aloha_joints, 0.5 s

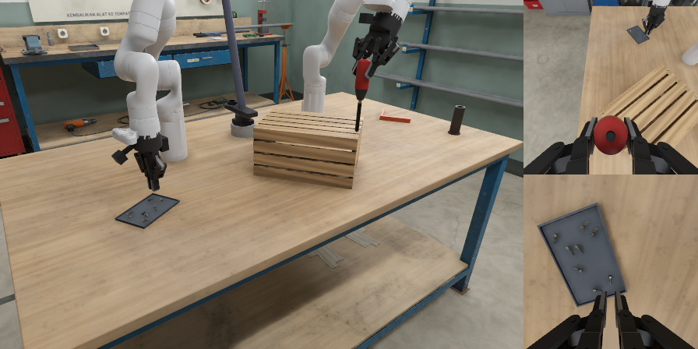R joints -14 29 25 132 -29 25 -15, 316 -498 58, 0 1 -100, -98 -19 0, 11. L joints -4 32 -32 70 -14 70 -109, 554 43 344, 0 -53 -85, -100 0 0, 37. Camera 1245 -787 534, -73 52 -44, 58 82 0
[-0.065, 0.556, -0.562, 1.222, -0.237, 1.219, -1.909, 0.43, -0.251, 0.500, 0.445, 2.305, -0.511, 0.435, -0.262, 0.13]

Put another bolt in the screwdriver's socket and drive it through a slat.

[-0.066, 0.561, -0.561, 1.241, -0.237, 1.199, -1.900, 0.32, -0.251, 0.500, 0.445, 2.305, -0.511, 0.434, -0.262, 0.13]
